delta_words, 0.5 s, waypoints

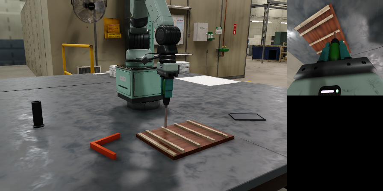R 91 200 908, 0 100 1, -30 -1 95, 29. Camera 371, 0 22 97, 100 0 0

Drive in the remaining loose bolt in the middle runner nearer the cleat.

R left 1 down 4 away 1 tipaway 0 close 29
